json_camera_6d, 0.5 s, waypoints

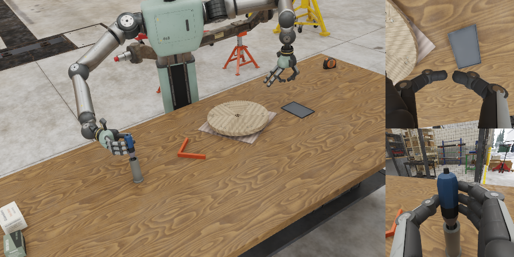R -265 65 1553, 81 23 -53, -57 48 -66, 24, tips 0 -23 145, 23 19 147, 0 19 146, -23 19 146. L 468 -234 1895, 11 84 54, 97 -20 11, 7, tips 0 13 129, 23 -102 129, 0 -11 130, -23 -102 129. Base. Camera 1801, -11 -84 -53
{"right": {"position": [-0.265, 0.065, 1.553], "rotation": [-0.103, -0.847, -0.522, -0.574, 0.479, -0.664], "gripper": 0.024, "thumb": [0.000, -0.023, 0.145], "index": [0.023, 0.019, 0.147], "middle": [0.000, 0.019, 0.146], "ring": [-0.023, 0.019, 0.146]}, "left": {"position": [0.468, -0.234, 1.895], "rotation": [-0.197, -0.509, 0.838, 0.974, -0.198, 0.108], "gripper": 0.007, "thumb": [0.000, 0.013, 0.129], "index": [0.023, -0.102, 0.129], "middle": [0.000, -0.011, 0.130], "ring": [-0.023, -0.102, 0.129]}, "base": [0.000, 0.000, 0.000]}

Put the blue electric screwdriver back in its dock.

{"right": {"position": [-0.262, 0.080, 1.564], "rotation": [-0.100, -0.840, -0.534, -0.571, 0.487, -0.661], "gripper": 0.010, "thumb": [0.000, 0.008, 0.130], "index": [0.023, 0.002, 0.141], "middle": [0.000, 0.001, 0.139], "ring": [-0.023, 0.000, 0.138]}, "left": {"position": [0.467, -0.234, 1.895], "rotation": [-0.197, -0.510, 0.838, 0.974, -0.198, 0.108], "gripper": 0.007, "thumb": [0.000, 0.014, 0.129], "index": [0.023, -0.103, 0.129], "middle": [0.000, -0.011, 0.130], "ring": [-0.023, -0.103, 0.129]}, "base": [0.000, 0.000, 0.000]}
